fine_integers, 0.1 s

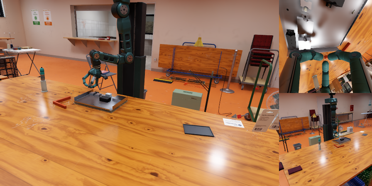R 301 -137 88, 48 -21 -85, 83 -21 52, 15, tips 0 -16 137, 14 8 136, -14 8 136. Base. Camera 1257 692 494, -86 -38 -34, -41 91 5
30127,-13680,8753,20988,16011,3593,1469,0,-1558,13654,1356,783,13649,-1360,785,13638,0,0,0

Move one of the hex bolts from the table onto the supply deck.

30288,-15020,8855,23153,12322,3864,1498,0,-1550,13689,1367,816,13665,-1369,817,13654,6,0,2
